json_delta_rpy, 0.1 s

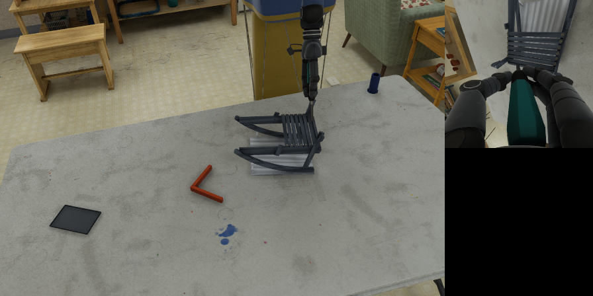R 800 -200 270, 45 -11 -88, -86 21 -47, 18, tips 0 -23 176, 15 16 178, -15 19 177. Base. Camera 1865 -687 1038, -74 11 -66, 20 98 -7

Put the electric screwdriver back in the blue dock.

{"arm": {"position": {"x": -13.1, "y": 18.0, "z": 1.7}, "rotation": {"roll": 0.4, "pitch": 1.2, "yaw": 0.0}, "grip": 0.02}}
